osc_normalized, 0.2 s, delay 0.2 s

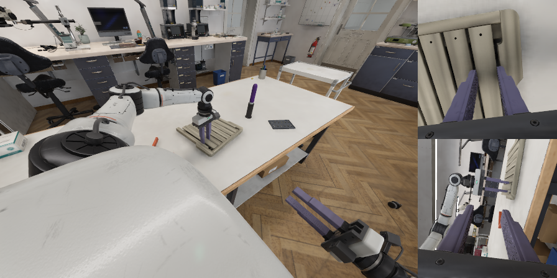R 449 82 900, 0 100 0, 0 0 -100, 46. L 432 552 800, 0 0 -100, -98 -20 0, 33. Base. Head 55 42. Camera 118 69 1321, 43 61 -67, 82 -57 0

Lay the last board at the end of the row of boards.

[0.000, 0.000, 0.000, 0.000, 0.000, 0.000, 0.28, 0.000, 0.000, 0.000, 0.000, 0.000, 0.000, 0.25, 0.000, 0.000, 0.000, 0.000, 0.000]
